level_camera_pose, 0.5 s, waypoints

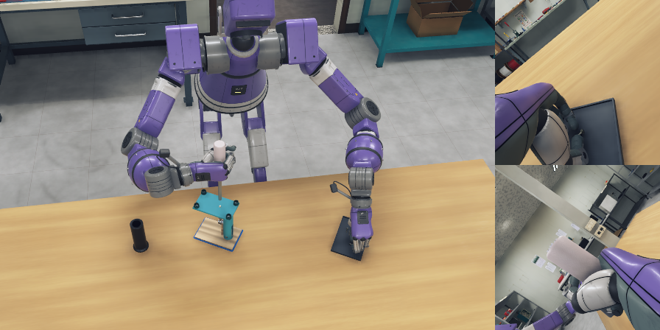R -17 1028 1053, 54 -5 84, 84 -2 -54, 0, tips 35 63 103, 20 36 70, 5 36 69, -9 32 63. L 369 1361 965, 1 100 -3, -5 3 100, 3, tips 17 -34 106, 18 -60 108, 6 -44 74, -10 -40 66. Base. Camera 1362, 2 72 69, 100 -3 0
R496757513554495584584498446000t500500500i500500500m500500500r500500500 L592840491501600497495503600003t500500500i500500500m500500500r500500500 B500500500

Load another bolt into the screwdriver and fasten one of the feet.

R496757513554496584584498446000t499503499i501510487m501509487r499509490 L592841491501600497495503600002t500498500
